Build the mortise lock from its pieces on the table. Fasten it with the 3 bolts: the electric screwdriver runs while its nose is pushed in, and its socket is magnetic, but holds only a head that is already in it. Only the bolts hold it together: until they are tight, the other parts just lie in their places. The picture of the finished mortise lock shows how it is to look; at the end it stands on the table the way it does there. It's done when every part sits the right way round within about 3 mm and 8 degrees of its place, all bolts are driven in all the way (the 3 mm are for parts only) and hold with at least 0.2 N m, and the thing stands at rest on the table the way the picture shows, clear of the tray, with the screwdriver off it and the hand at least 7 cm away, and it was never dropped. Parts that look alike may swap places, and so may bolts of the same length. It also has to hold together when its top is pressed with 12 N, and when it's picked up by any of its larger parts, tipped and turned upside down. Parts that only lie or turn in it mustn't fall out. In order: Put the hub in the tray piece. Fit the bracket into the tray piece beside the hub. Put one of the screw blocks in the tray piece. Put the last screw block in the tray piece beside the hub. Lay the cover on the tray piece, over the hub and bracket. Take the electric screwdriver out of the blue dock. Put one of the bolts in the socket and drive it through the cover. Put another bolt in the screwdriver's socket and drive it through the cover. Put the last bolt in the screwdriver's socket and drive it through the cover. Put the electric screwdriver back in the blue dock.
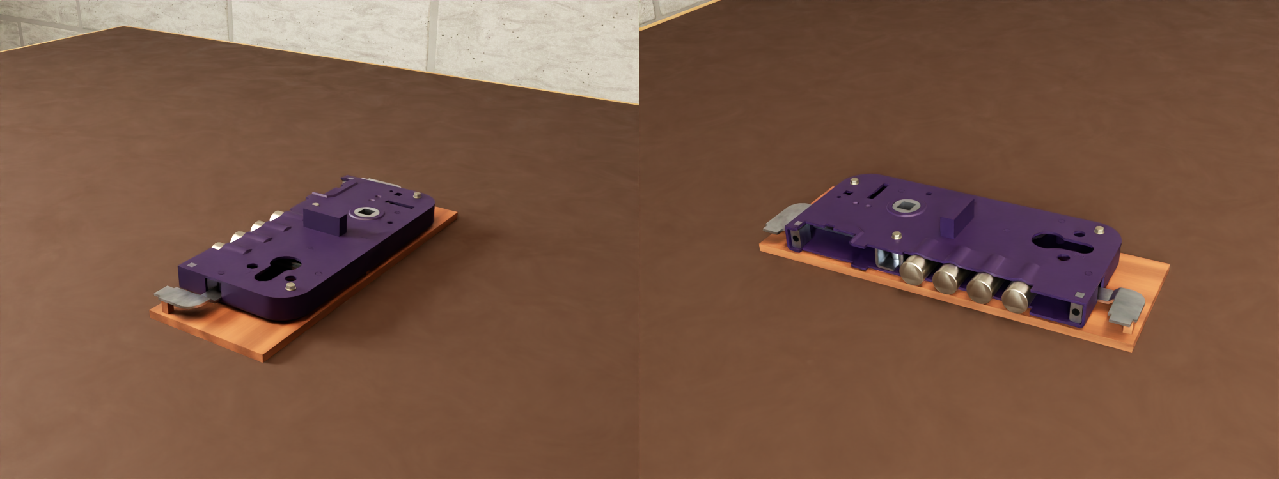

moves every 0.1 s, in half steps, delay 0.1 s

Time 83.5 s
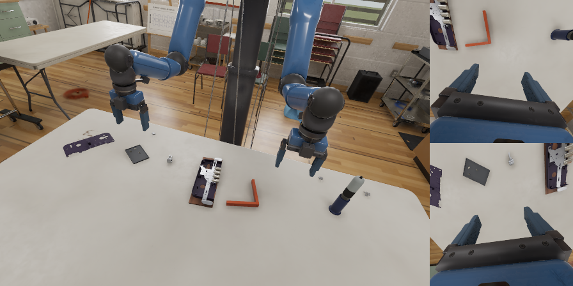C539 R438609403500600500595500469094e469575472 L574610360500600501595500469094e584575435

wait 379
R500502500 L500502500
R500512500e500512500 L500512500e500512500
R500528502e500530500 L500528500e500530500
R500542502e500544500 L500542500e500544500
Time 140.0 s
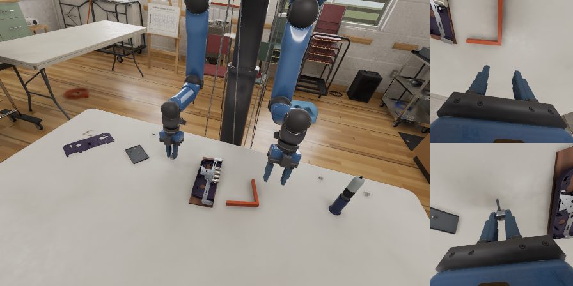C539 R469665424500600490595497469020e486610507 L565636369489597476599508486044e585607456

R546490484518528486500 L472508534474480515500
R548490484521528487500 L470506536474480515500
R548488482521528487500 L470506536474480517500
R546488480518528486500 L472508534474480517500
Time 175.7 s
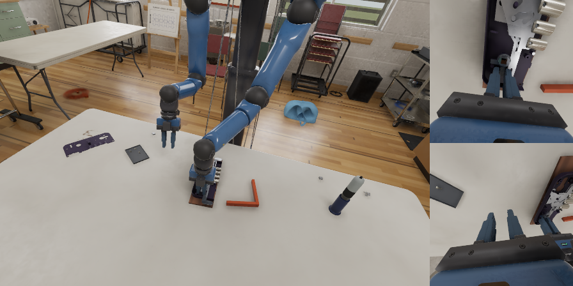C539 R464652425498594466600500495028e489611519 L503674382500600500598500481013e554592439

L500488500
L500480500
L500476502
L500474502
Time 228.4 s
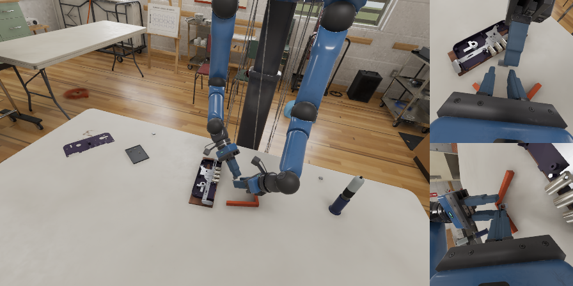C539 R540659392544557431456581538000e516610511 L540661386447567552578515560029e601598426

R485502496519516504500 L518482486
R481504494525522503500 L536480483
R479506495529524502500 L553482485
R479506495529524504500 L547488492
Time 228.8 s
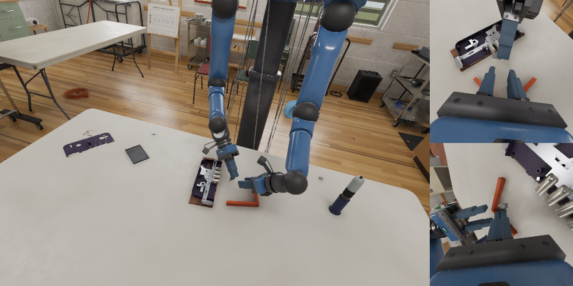C539 R536660391535568435461573555000e516610509 L545657383447567552578515560029e602598425

R479504495527524505500 L532494496
R477504495527524503500 L516498498
R477502495529524502500
R477502495529522502500
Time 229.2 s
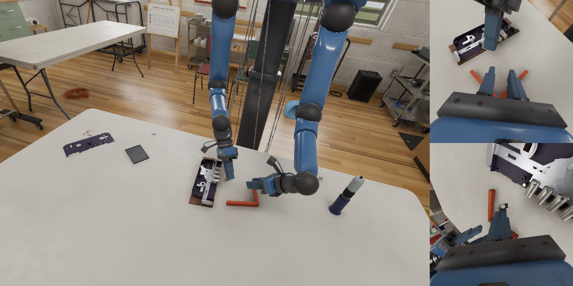C539 R532661390522581446471559576000e516611503 L551656382447567552578515560029e606599426

R477502497527522505500
R479502497527524505500
R482502498529524502500
R480502499529524502500
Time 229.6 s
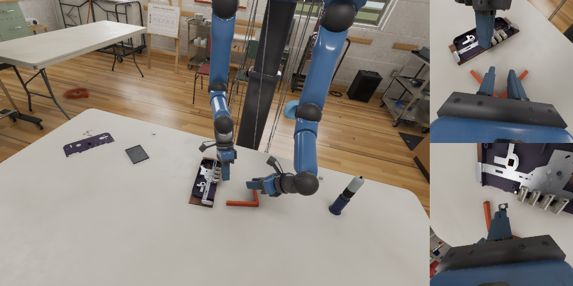C539 R527661389512590459483543589000e516610493 L551656382447567552578515560029e606599426

R480502499527522505500
R482502498527522505500
R484502500529524502500
R484502500529524502500
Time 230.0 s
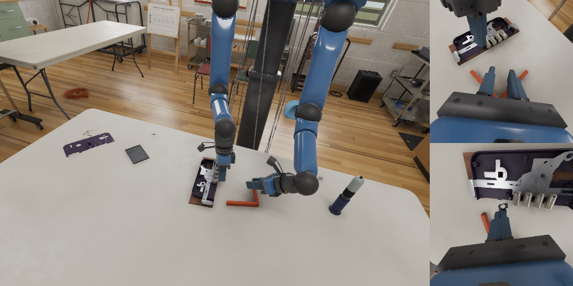C539 R522662389504598480501520598000e517609482 L551656382447567552578515560029e606599426

R486504500527522503500
R486508500523518503500
R486514498516514502500
R492520499508508501500
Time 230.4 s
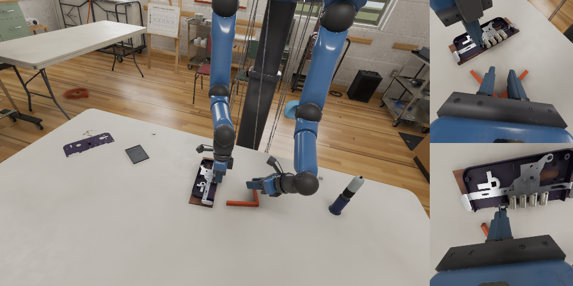C539 R519664389500600498516502599000e517605471 L551656382447567552578515560029e606599426

R498526500
R500518500
hold
hold
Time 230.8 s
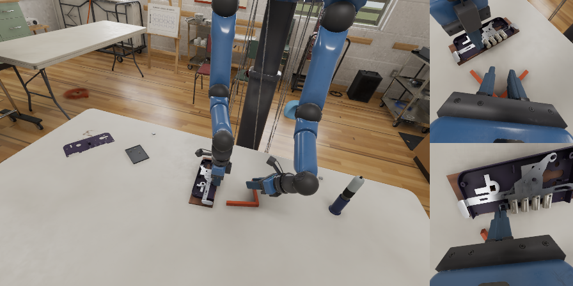C539 R518668388500600500519500598000e517604468 L551656382447567552578515560029e606599426

hold
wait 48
R500502500
R502506502
R502508502500500498500
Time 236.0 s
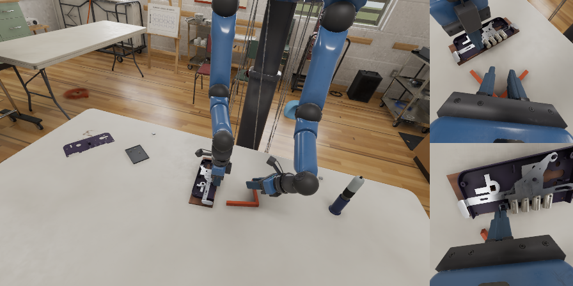C539 R518668388500600500519500598000e517604468 L551656382447567552578515560029e606599426

hold
R500504500
R500504500
R500504502
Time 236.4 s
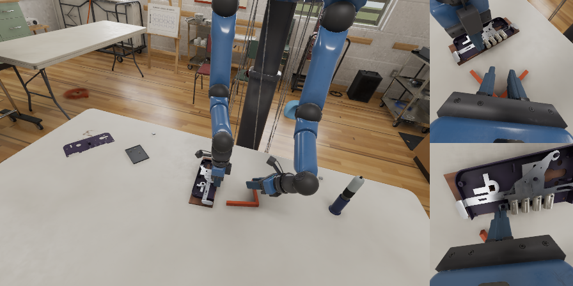C539 R519669389501600500519500598000e517604468 L551656382447567552578515560029e606599426

hold
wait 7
R502504500
R504504499
hold
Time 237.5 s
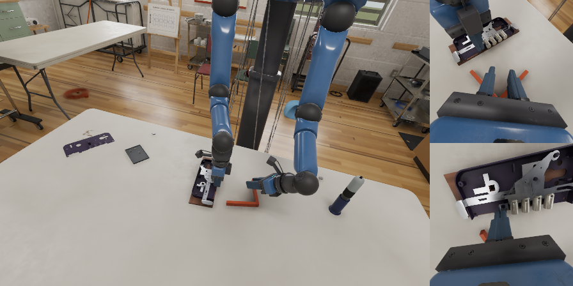C539 R519669389500600500519500598000e517604468 L551656382447567552578515560029e605599426

R502504504
R501504504
R497504504
hold
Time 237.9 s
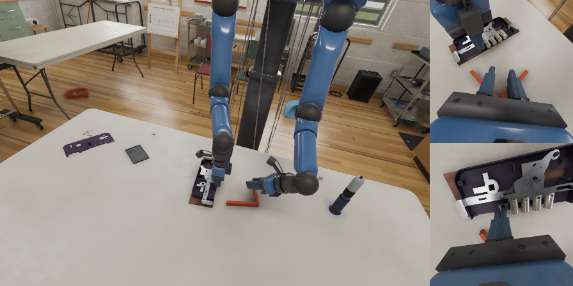C539 R519669389500600500518500598000e517604468 L551656382447567552578515560029e605599426

R496504501
R498502498
hold
R500500498
hold
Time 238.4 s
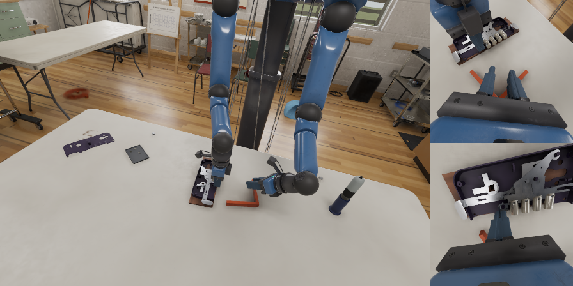C539 R519670389501600500519500598000e517604468 L551656382447567552578515560029e606599426

R500500500
R500500502
hold
R498498502
hold
R498500500
hold
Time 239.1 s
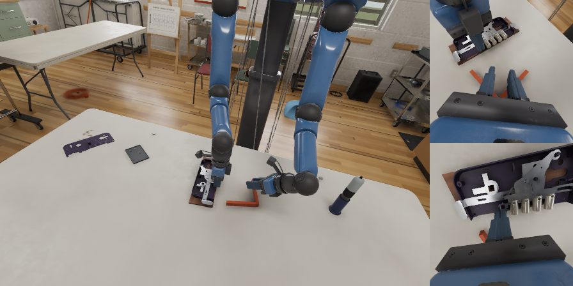C539 R519670389501600500519500598000e517605469 L551656382447567552578515560029e606599426

hold
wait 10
R500502500
R500508500
R500512500
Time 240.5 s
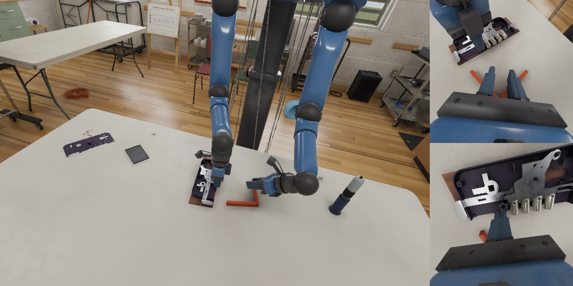C539 R519670389501600500519500598000e517604468 L551656382447567552578515560029e606599426

R500510500
R500508500
R500504500
R500504500
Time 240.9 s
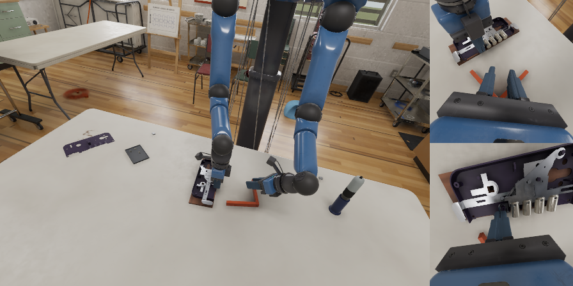C539 R519673389501600500519500598000e517604468 L551656382447567552578515560029e605599426

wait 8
R500500502500500500514
R500500502500500500507
hold
hold
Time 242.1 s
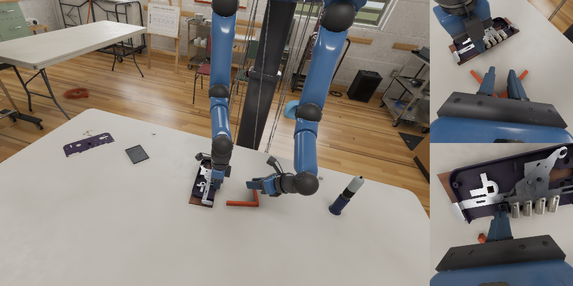C539 R519673389501600500519500598000e517604468 L551656382447567552578515560029e606599426

hold
hold
R500494500
R500488500
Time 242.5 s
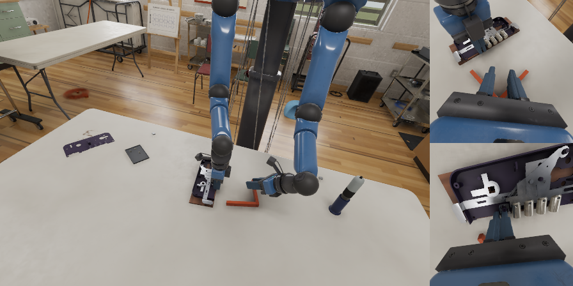C539 R519673389501600500519500598005e517604468 L551656382447567552578515560029e606599426

R500482500
R500478500
R500474500
R500474500
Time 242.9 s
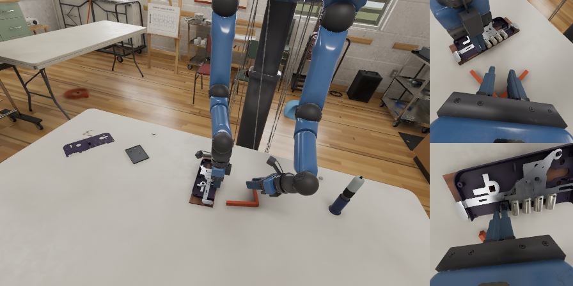C539 R519670389501600500519500598005e517604469 L551656382447567552578515560029e606599426

R500478500
R500488500
hold
hold
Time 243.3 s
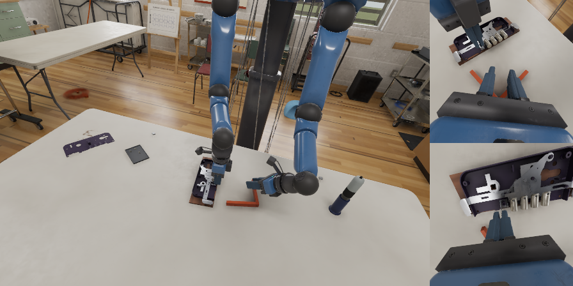C539 R519665389501600500519500598005e517605469 L551656382447567552578515560029e606599426

hold
hold
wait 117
B500494500
B500481500
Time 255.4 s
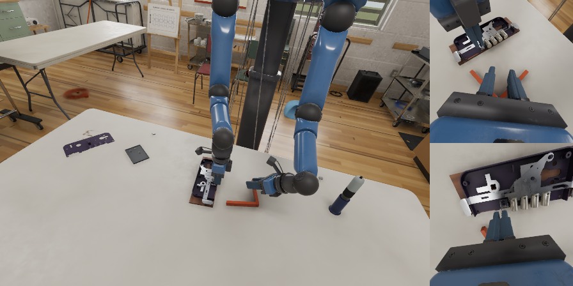C539 R519666389501600500519500598005e517605469 L551656382447567552578515560029e606599426

B500467500
R490500503 B500456500
B500449500
B500448500
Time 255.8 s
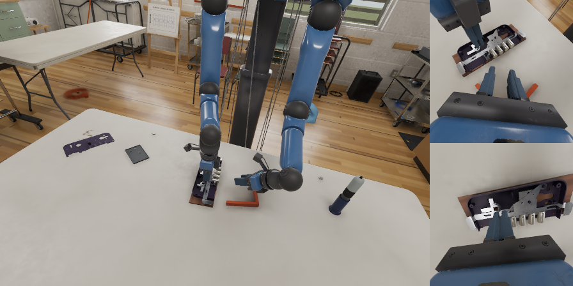C539 R504665394500600500519500598005e505605473 L537656387447567552578515560029e593599430

B500452500
B500459500
B500470500
B500484500
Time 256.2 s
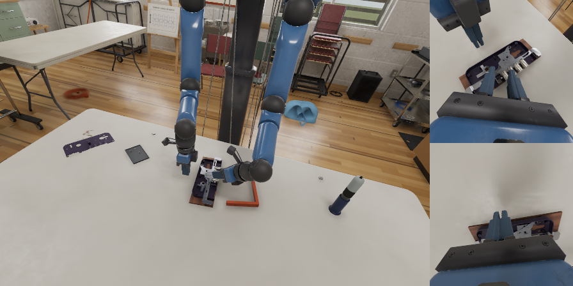C539 R485666400501600500519500598005e484605479 L518656393447567552578515560029e573599437

hold
hold
hold
hold
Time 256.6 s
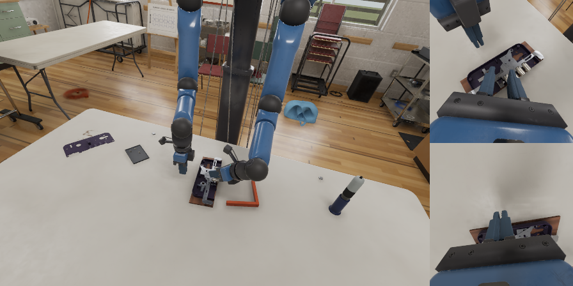C539 R482665401501600500519500598005e480605481 L515656394447567552578515560029e569599438

hold
hold
hold
hold
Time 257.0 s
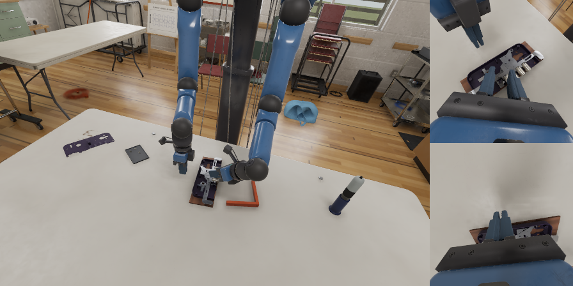C539 R482666401501600500519500598005e480605481 L514656394447567552578515560029e569599438

hold
hold
hold
hold
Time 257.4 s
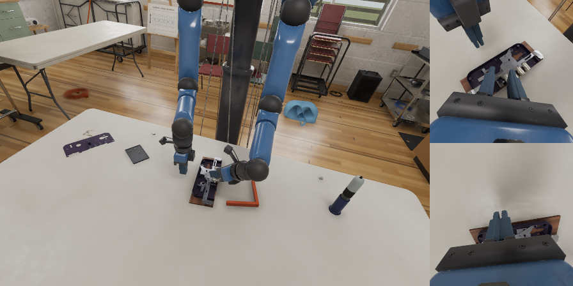C539 R482665401501600500519500598005e480605481 L515656394447567552578515560029e569599438

hold
hold
hold
hold
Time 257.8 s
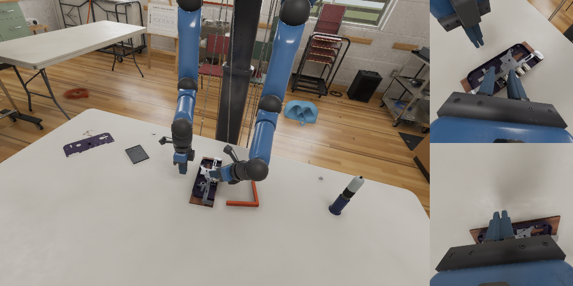C539 R482665401501600500519500598005e480605481 L515656394447567552578515560029e569599438

hold
hold
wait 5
L500500500500500500516
L509504489495498493500
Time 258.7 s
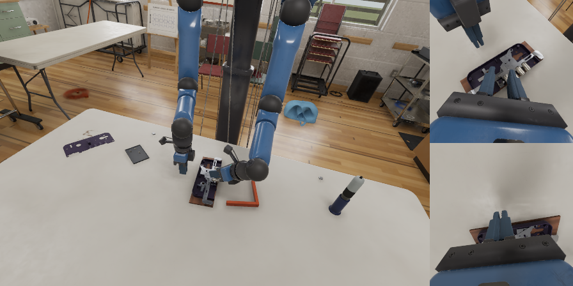C539 R482665401501600500519500598005e480605481 L515656394447567552578515560029e569599438

L521508471490494483500
L533512457485492478500
L540516451483492474500
L546514448482490470500
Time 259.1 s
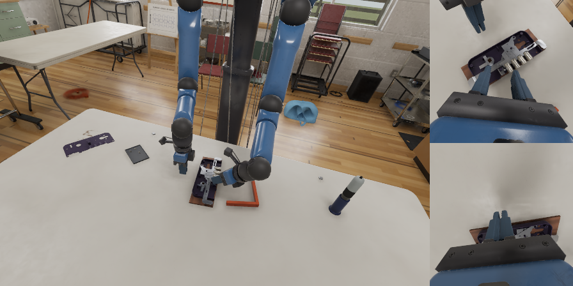C539 R482665401501600500519500598005e480605481 L520659387454577544577510563045e569599437

L550510447482488470500
L556508448482486470500
L564506451482484470500
L571504455484484472500
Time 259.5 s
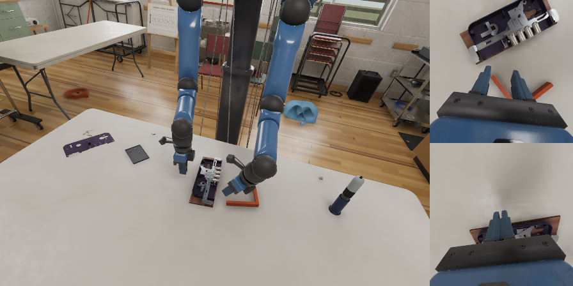C539 R482666401501600500519500598005e480605481 L530661377468590531573503568045e570598435

L577504458486482472500
L582506465486480472500
L585508473489478473500
L588508479490478473500
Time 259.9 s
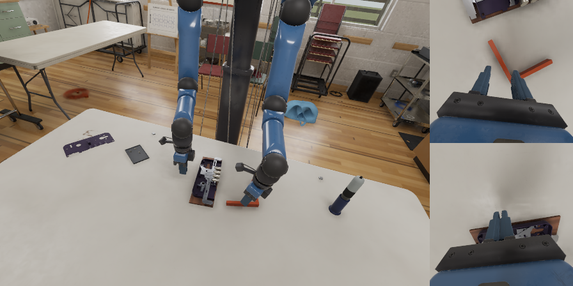C539 R482666401501600500519500598005e480605481 L549662367487598516561495579045e573598435

L594508482490478473500
L597508490491476475500
L599508499493474477500
L599506505495474476500
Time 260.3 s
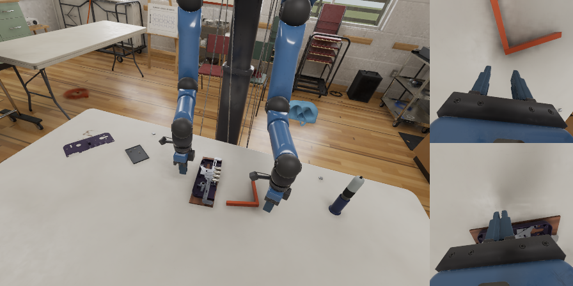C539 R482666401501600500519500598005e480605481 L570664363504600508544491589045e577600437

L600504511495474476500
L599504520497472476500
L600504528497472476500
L599506534497472476500
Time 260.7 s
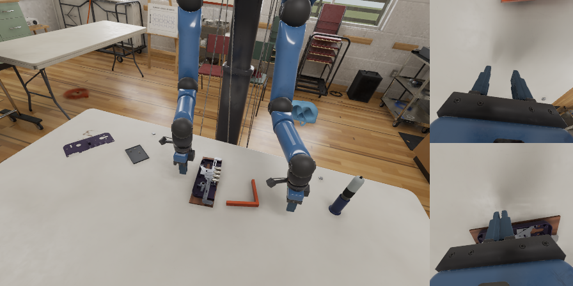C539 R482665401501600500519500598005e480605481 L590665365517598507526488596045e581602441

L596508540499472478500
L592506545499472480500
L589506551499470478500
L588504557501470478500
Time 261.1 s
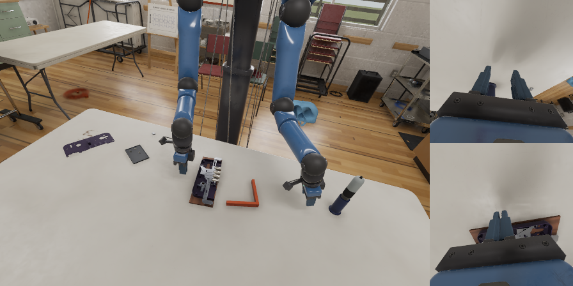C539 R482665401501600500519500598005e480605481 L614667375533594512499488599045e585604446

L586502562501472480500
L583500568501472480500
L578500573501470480500
L572498575501470480500
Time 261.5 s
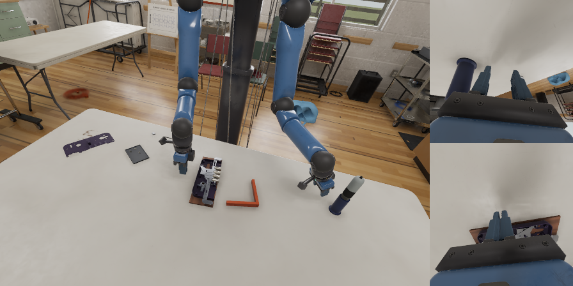C539 R482665401501600500519500598005e480605481 L633667389543588521475489596045e588606453

L569498580501472480500
L563498583503472479500
L559498585505472479500
L556498588505472479500
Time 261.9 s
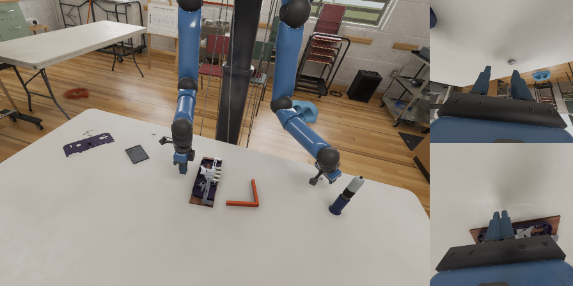C539 R482665401501600500519500598005e480605481 L648667407550580533453493588045e590608460

L552500590503472479500
L544502579504474481500
L534506562504480485500
L521514538503488492500
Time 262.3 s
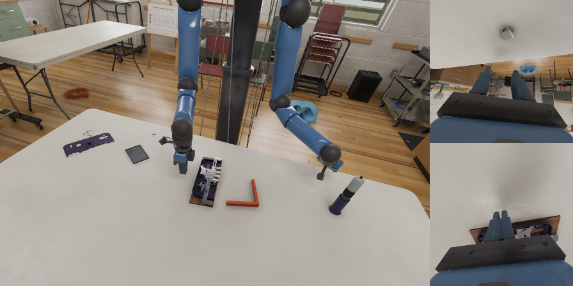C539 R482665401501600500519500598005e480605481 L658667423553573545437498578045e590609466

L506526515
L500522502
hold
hold
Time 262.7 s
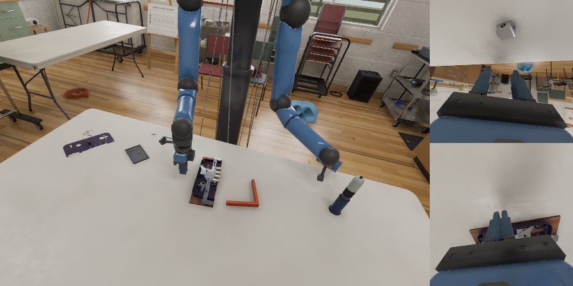C539 R482665401501600500519500598005e480605481 L660672428553570548433499574045e590609466

hold
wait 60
L500500500500500500494
L495492495497508508500
L491482489494516519500
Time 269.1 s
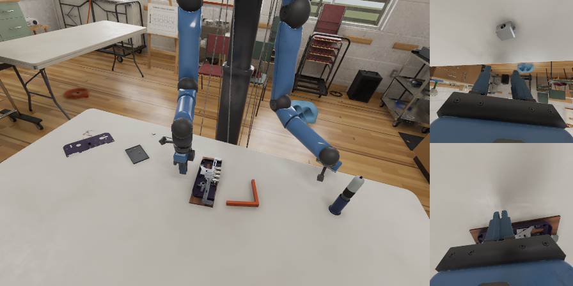C539 R482665401501600500519500598005e480605481 L660672428553570548433499574045e590609466

L486478488493520525500
L484478486493522527494
L484480484493524527500
L486484484493524527494
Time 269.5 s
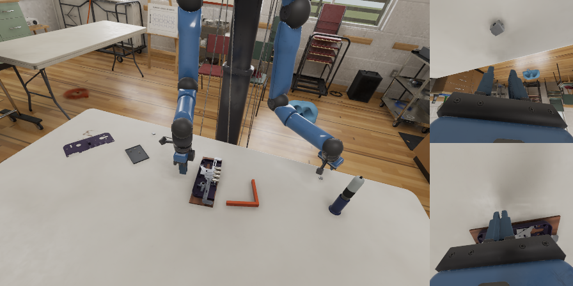C539 R482665401501600500519500598005e480605481 L657667425546581537445492583033e588610470

L484486484492522529500
L484488486492522529496
L484492484493524527500
L482496484493522527500
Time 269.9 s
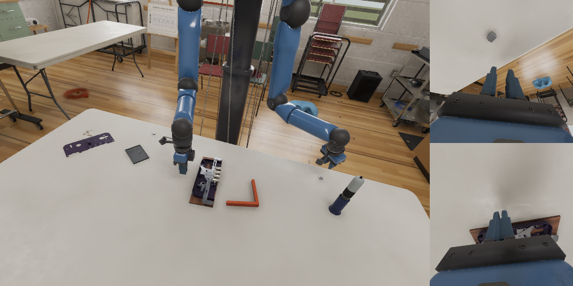C539 R482665401501600500519500598005e480605481 L654664422533591525464488592023e588610472

L484500484493522527500
L486504486494522529500
L484508486492522529500
L484510486491522527500
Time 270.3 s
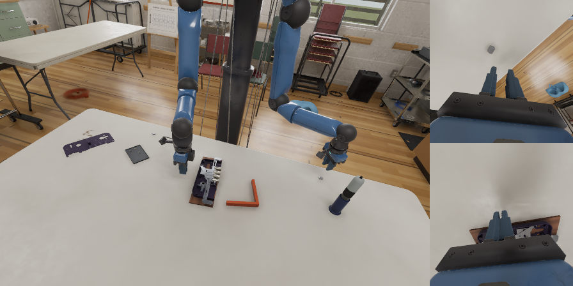C539 R482665401501600500519500598005e480605481 L650664418516597516483487598023e590610470

L484514484493524527500
L482518484493524527500
L480520486493522527500
L482522488491522527500
